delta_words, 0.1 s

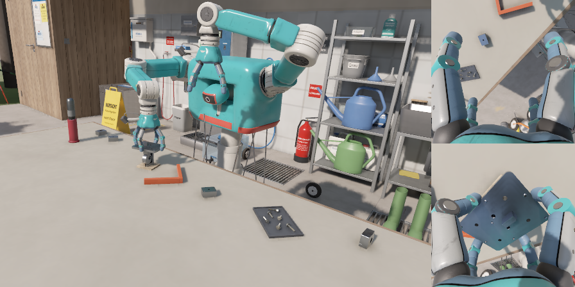R -236 385 1110, 0 100 0, 38 0 92, 75, tips 0 -46 123, 54 0 123, 0 43 123, -56 0 123. L -17 132 981, 0 100 0, -68 0 73, 126, tips 0 73 123, 73 0 123, 0 -73 123, -73 0 123. Base. Camera 470, 2 31 95, 100 -6 0

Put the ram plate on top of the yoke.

R down 2 tipaway 0 open 2t500498500i501500500m500501500r498500500 L right 0 B500500500
